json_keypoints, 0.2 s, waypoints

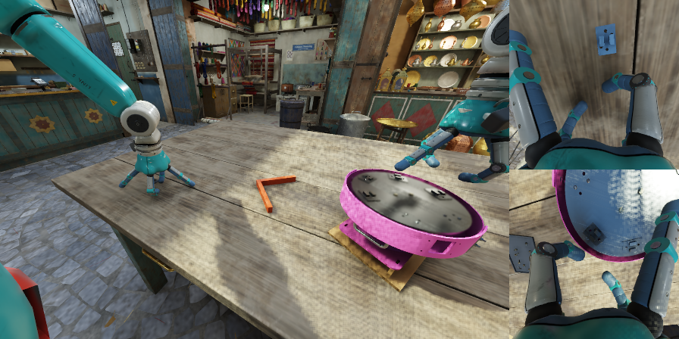R 577 -88 154, -6 0 -100, 79 61 -5, 38, tips 0 -26 111, 97 0 108, 0 26 112, -96 0 108. L 333 530 12, -1 14 -99, 71 70 9, 33, tips 0 23 111, 96 0 109, 0 -23 111, -96 0 109. Base. Head 35 30. Camera 151 52 317, 71 49 -50, 57 -82 0
{"right": {"points": [584.2, -88.6, 273.9, 554.1, -105.7, 155.4, 599.9, -70.6, 152.8], "thumb": [0.0, -25.5, 111.2], "index": [96.5, 0.0, 108.3], "middle": [0.0, 25.7, 111.6], "ring": [-96.2, 0.0, 108.1]}, "left": {"points": [333.9, 513.5, 130.6, 351.8, 548.7, 14.2, 314.4, 512.0, 9.3], "thumb": [0.0, 23.0, 110.9], "index": [96.1, 0.0, 108.5], "middle": [0.0, -23.0, 111.0], "ring": [-96.2, 0.0, 108.6]}, "base": [0.0, 0.0, 0.000], "head": [0.605, 0.519]}

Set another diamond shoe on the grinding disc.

{"right": {"points": [584.2, -88.6, 274.2, 554.3, -105.9, 155.7, 600.4, -70.6, 153.2], "thumb": [0.0, -25.8, 111.7], "index": [95.9, 0.0, 108.7], "middle": [0.0, 25.4, 111.4], "ring": [-95.9, 0.0, 108.5]}, "left": {"points": [336.0, 529.9, 131.4, 360.1, 552.8, 13.2, 311.6, 533.9, 11.1], "thumb": [0.0, 22.2, 110.9], "index": [96.4, 0.0, 108.3], "middle": [0.0, -21.4, 110.8], "ring": [-95.7, 0.0, 108.3]}, "base": [0.3, 0.0, 0.000], "head": [0.603, 0.519]}
